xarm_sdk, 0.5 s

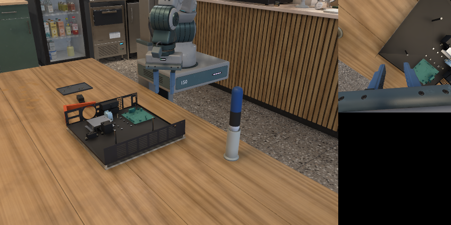R 392 -330 942, 1 0 -100, -70 -71 0, 38. Base. Camera 1146 -868 1304, -72 54 -43, 59 81 0
arm.set_servo_cartesian([392.2, -330.3, 941.9, -179.8, -0.3, -44.5])
arm.set_gripper_position(297)
base.move(0.0, 0.0, 0.0)

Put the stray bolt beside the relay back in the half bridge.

arm.set_servo_cartesian([285.7, -376.2, 896.9, -179.8, -0.4, -69.1])
arm.set_gripper_position(273)
